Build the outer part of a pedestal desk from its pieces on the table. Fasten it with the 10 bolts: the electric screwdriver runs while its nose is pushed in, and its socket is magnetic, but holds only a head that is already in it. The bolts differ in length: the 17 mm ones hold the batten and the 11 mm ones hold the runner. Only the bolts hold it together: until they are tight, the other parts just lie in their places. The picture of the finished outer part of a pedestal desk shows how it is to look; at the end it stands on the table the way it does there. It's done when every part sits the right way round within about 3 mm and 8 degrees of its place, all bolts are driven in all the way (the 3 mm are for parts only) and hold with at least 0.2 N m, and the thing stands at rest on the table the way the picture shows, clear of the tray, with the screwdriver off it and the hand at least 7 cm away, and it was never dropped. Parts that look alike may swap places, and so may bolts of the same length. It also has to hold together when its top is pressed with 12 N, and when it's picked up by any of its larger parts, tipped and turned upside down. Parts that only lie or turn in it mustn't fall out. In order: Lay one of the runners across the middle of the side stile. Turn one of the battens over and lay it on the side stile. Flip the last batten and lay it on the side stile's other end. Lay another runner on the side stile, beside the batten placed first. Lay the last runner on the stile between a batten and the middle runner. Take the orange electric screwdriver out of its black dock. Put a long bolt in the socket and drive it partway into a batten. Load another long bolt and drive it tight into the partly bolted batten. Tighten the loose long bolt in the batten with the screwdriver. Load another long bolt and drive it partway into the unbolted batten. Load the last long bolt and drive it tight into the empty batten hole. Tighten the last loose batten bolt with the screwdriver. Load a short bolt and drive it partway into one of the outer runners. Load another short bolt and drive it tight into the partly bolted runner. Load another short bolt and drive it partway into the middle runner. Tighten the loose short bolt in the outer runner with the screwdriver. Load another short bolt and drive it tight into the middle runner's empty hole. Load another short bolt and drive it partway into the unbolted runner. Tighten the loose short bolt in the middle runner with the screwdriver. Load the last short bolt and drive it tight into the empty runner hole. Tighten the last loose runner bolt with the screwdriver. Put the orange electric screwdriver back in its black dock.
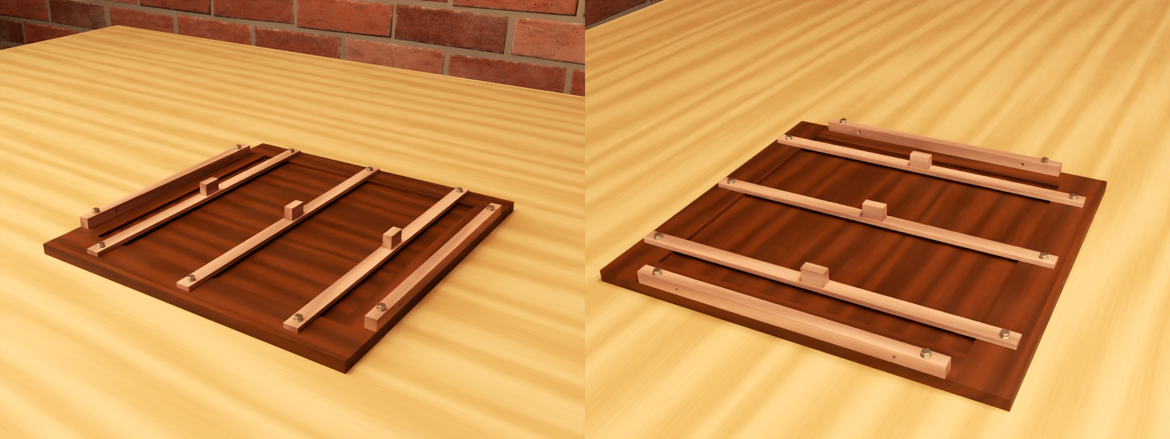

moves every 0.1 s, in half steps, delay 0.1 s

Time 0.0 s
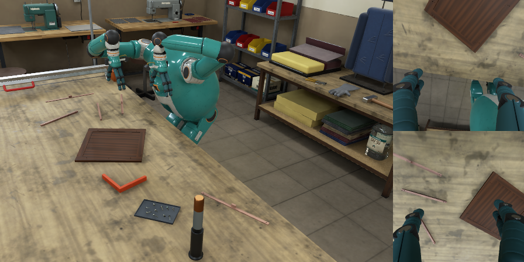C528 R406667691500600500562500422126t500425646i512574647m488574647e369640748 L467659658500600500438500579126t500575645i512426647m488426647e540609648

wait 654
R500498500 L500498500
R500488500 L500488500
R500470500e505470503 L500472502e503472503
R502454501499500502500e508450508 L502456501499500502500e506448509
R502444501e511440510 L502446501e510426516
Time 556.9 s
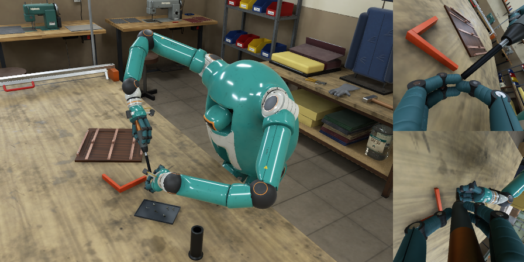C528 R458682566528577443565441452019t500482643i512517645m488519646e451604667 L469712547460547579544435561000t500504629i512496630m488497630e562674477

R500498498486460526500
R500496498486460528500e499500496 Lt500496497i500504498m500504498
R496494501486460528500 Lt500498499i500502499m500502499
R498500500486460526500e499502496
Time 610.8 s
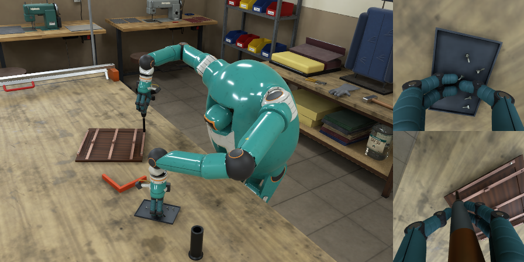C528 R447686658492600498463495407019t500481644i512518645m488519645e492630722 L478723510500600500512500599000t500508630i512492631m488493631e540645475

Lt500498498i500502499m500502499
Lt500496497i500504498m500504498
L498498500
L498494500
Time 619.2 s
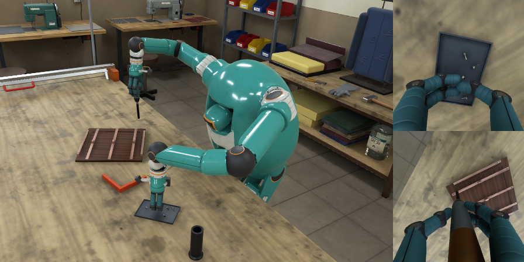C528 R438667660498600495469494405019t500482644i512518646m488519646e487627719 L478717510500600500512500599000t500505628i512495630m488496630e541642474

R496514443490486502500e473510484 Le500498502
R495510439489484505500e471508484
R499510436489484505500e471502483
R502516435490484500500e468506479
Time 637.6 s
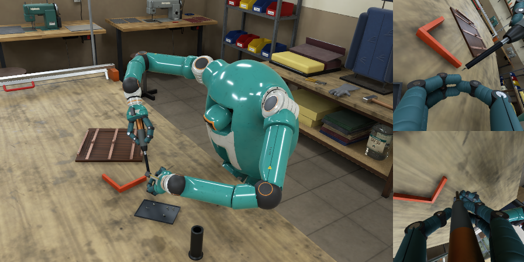C528 R456680569522580444592464486019t500481644i512517646m488519646e446630677 L470710543456549575538435565000t500505629i512496630m488496631e566671475

R457486568543582500500 L507400488491466490500
R453490569544586495500 L505398488493464487500e503422470
R453490567543584489500 L503400487493460487500e499450486
R459494560538578486500 L500402485492454484500e484470496
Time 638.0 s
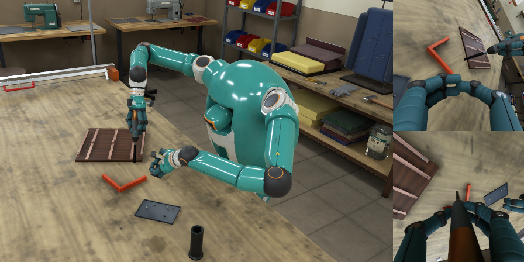C528 R445677586494595470561480424019t500482644i512517646m488519646e447620678 L472686540442558556512438577000t500505629i512496630m488496631e568650465

R465502550532564486500 L499400480491442480500e459474502
R474510537524546488500 L502402475494430475500m500501499
R487510522513526493500 L507408471495418470500t500502500i500498500m500498499
R496506509503510497500 L509422469498408466500t500505501i500495501m500495500
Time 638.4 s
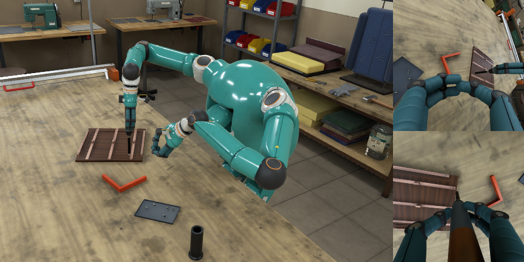C528 R438678596495600493522494403019t500482644i512517646m488519646e445619675 L472665534434571523466444576000t500505629i512496630m488496630e555641467

L510444467503402462500t500506501i500494501m500494500
R500500500 L509474463509398461500i500495501e418412541
R500500498500500500500 L509508461515396461500t500503500e450398531
L510538456520398466500i500498500m500498500e478408520
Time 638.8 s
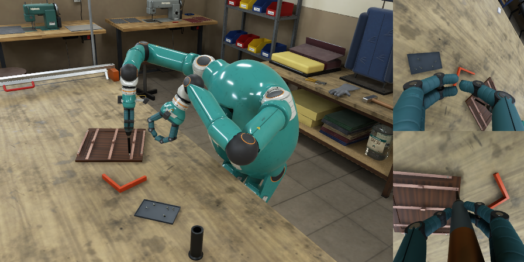C528 R438679597495600494520495402019t500482644i512517646m488519646e446619675 L474655526450586487417457535002t500510630i512491631m488491630e540628473

L506564451524404471500e492462508
L503578454526414479500
L501592463525426484500
L502600468522436488500t500501500i500499500
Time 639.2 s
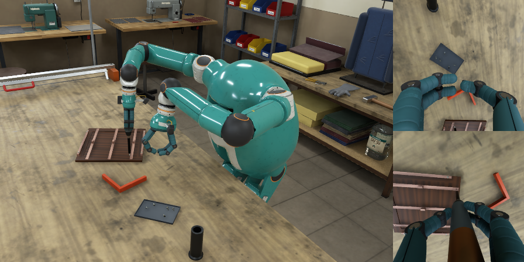C528 R438679597495600494520495402019t500482644i512517646m488519646e445620675 L476670515488597480412480457005t500512630i512489631m488489630e537622475

L506604474519444493500
L509606477516454496500
L508610482514462499500
L504608484513466501500
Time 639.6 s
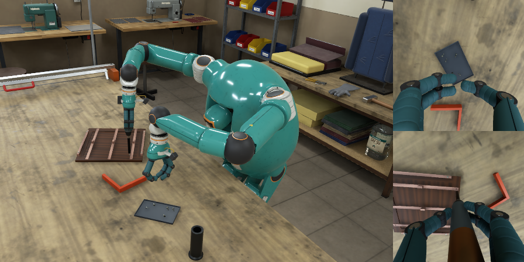C528 R438679597495600494520495402019t500482644i512517646m488519646e445620675 L478694510499600491436493424007t500513629i512489631m488489630e541636473

L502600485511468501500e518550498
L501582487511474501500
L502558491508482500500
L503534495504490501500
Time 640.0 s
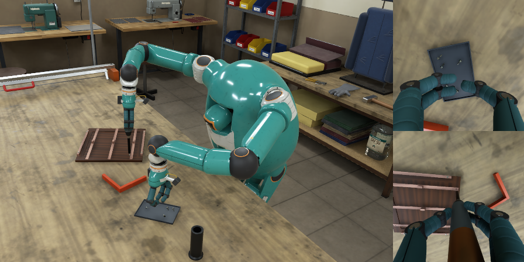C528 R438679597495600494520495402019t500482644i512517646m488519646e445620675 L478714507500600500454500411007t500513629i512489631m488489630e544646473

L501514498
L501502498500498500500
hold
hold
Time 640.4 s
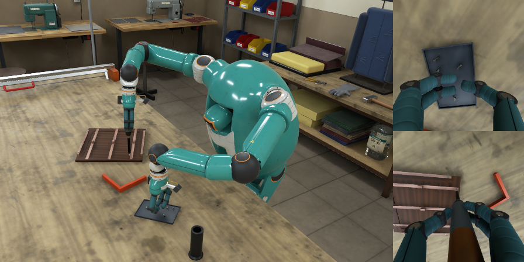C528 R438679597495600494520495402019t500482644i512517646m488519646e445620675 L479717507500600501458501409007t500513629i512489631m488489630e544647473

hold
hold
hold
hold
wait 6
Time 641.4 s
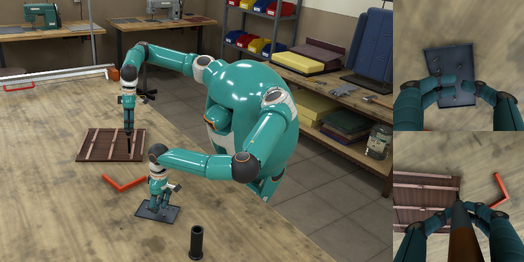C528 R438679597495600494520495402019t500482644i512517646m488519646e445620675 L479717507500600501458501409007t500513629i512489631m488489630e544647473

hold
hold
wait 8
R502500501
R509506504
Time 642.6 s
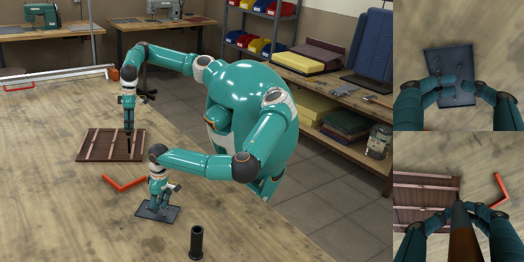C528 R438680597495600494520495402019t500482644i512517646m488519646e445620675 L479717507500600501458501409007t500513629i512489631m488489630e544647473

R510510506
R505512505
R500510502
R500504500
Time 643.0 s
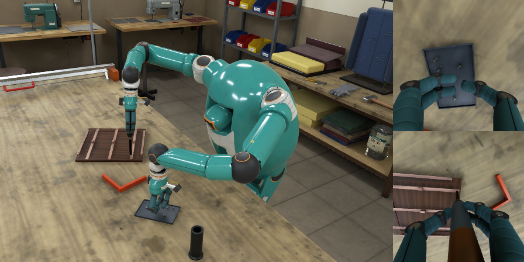C528 R439682598495600494520495402019t500482644i512517646m488519646e446620676 L479717507500600501458501409007t500513629i512489631m488489630e544647473

hold
hold
hold
hold
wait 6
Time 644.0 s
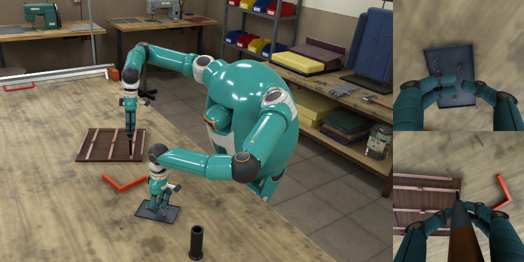C528 R439682598495600494520495402019t500482644i512517646m488519646e446621676 L479717507500600501458501409007t500513629i512489631m488489630e544647473

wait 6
R500500500
hold
R502502500
hold
hold
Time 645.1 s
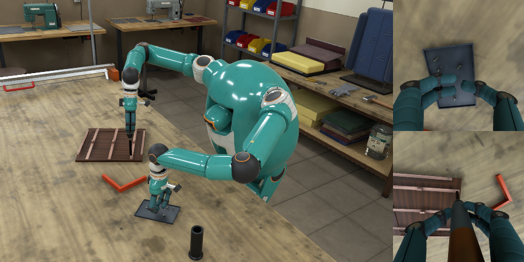C528 R439683598495600494520495402019t500482644i512517646m488519646e446621676 L479717507500600501458501409007t500513629i512489631m488489630e544647473

R500500500
hold
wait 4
R500500502
R500504502i500478490
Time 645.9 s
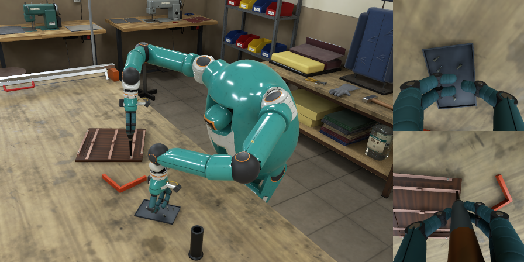C528 R440683598495600494520495402019t500482644i512517646m488519646e446621676 L479717507500600501458501409007t500513629i512489631m488489630e544647473

R500508500i500478491e500496498
R502508500
L500500500
hold
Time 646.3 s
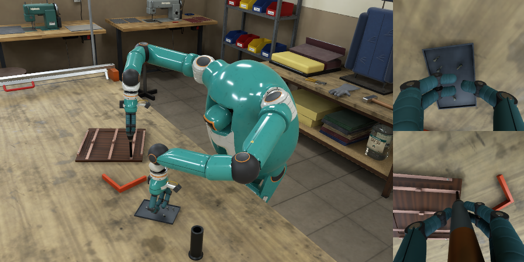C528 R440685598495600494520495402019t500482644i512517646m488519646e446621676 L479717507500600501458501409007t500513629i512489631m488489630e544647473

hold
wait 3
R500500498
R500500494
hold
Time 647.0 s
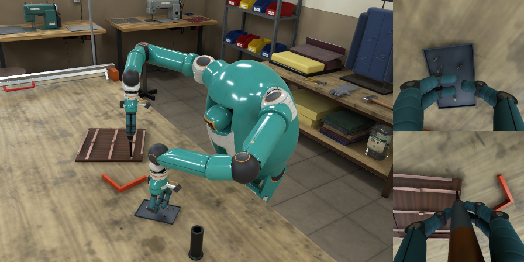C528 R440685598495600494520495402019t500481644i512517646m488519646e446621676 L479717507500600501458501409007t500513629i512489631m488489630e544647473

R502498500
R503498503
R501500504
R497500503
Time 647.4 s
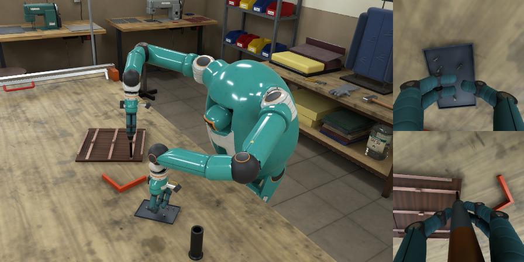C528 R440685598495600494520495402019t500482644i512517646m488519646e446621676 L479717507500600501458501409007t500513629i512489631m488489630e544647473

R496500499
hold
R501500496
hold
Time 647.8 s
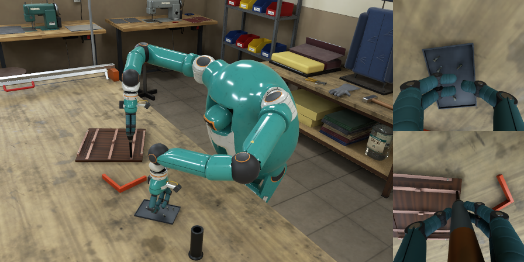C528 R440685598496600494520495402019t500481644i512517646m488519646e446621676 L479717507500600501458501409007t500513629i512489631m488489630e544647473

R502500500
R502500501
R500500502
hold
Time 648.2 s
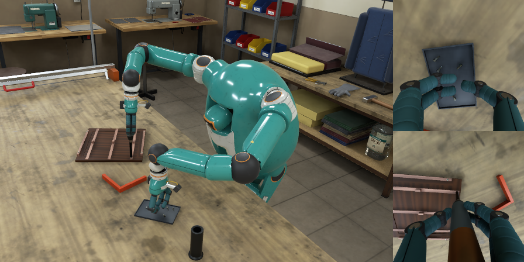C528 R440685597495600494520495402019t500481644i512517646m488519646e445621676 L479717507500600501458501409007t500513629i512489631m488489630e544647473

hold
hold
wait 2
Re498546500
hold
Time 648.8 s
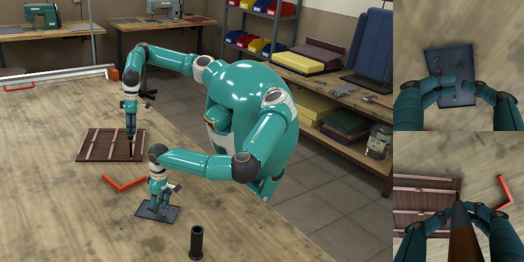C528 R440685597495600494520495402019t500481644i512517646m488519646e445621676 L479717507500600501458501409007t500513629i512489631m488489630e544647473

hold
hold
R500502500
R500508500
R500514500
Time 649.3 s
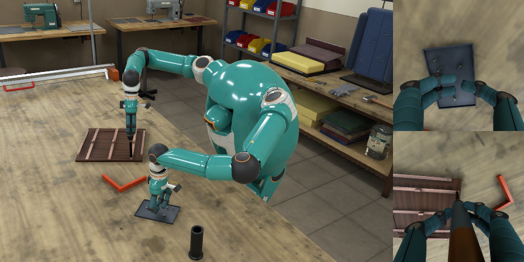C528 R440685597495600494520495402019t500482644i512517646m488519645e445627676 L479717507500600501458501409007t500513629i512489631m488489630e544647473

R500516500
R500516500
R500518500
R500520500
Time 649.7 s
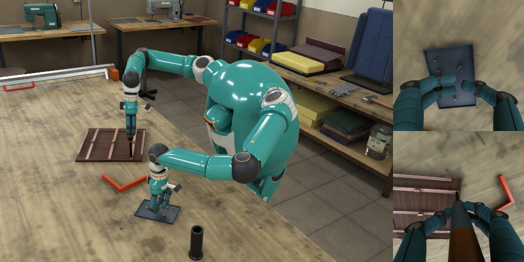C528 R440686597495600494520495402019t500481644i512517646m488519645e445627676 L479717507500600501458501409007t500513629i512489631m488489630e544647473

Rt500528485i500477490m500477491
hold
hold
hold
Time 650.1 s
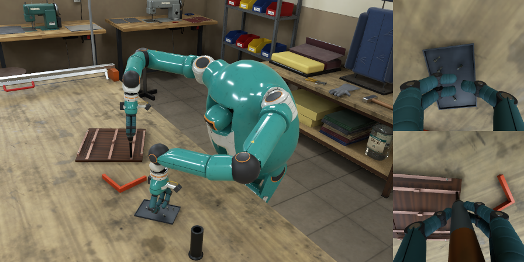C528 R440686597495600494520495402019t500482643i512517646m488519645e445628676 L479717507500600501458501409007t500513629i512489631m488489630e544647473

R500520502e502524501
R500522502
hold
hold
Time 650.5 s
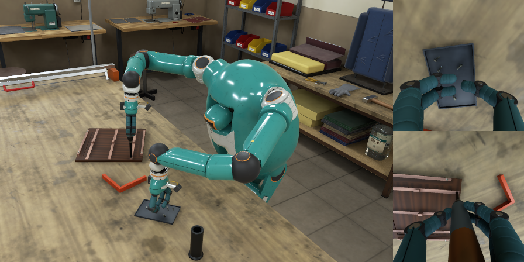C528 R440687597495600494520495402019t500482643i512517646m488519645e445630676 L479717507500600501457501409007t500513629i512489631m488489630e544646473

hold
hold
R500522502
hold
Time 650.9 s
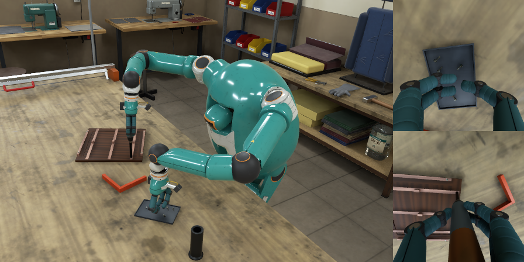C528 R440687597495600494520495402019t500482643i512517646m488519645e445630676 L479717507500600501458501409007t500513629i512489631m488489630e544647473

hold
hold
R498522500
hold
